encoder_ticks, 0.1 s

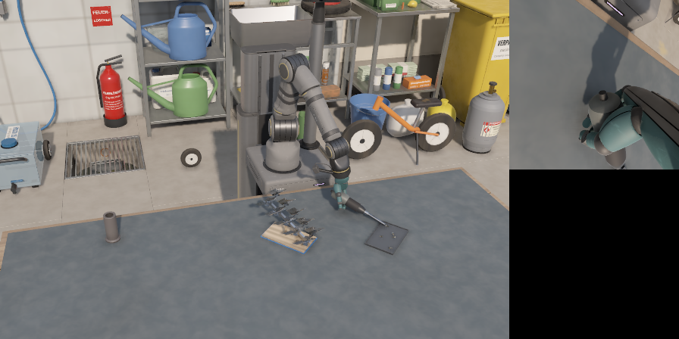R joints 11 7 28 130 12 36 -142, 387 105 793, 59 -13 -80, -64 53 -56, 2, tips 13 28 103, 18 45 104, 3 42 103. Torso joints 430. Base. Camera 1742 -602 1843, -82 24 -52, 27 96 1
2172,2132,2366,3525,2180,2457,433,2,13,28,103,18,45,104,3,42,103,430,0,0,2048

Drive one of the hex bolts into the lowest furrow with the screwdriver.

2170,2139,2366,3516,2176,2458,438,0,13,32,102,17,40,103,3,42,103,430,0,0,2048
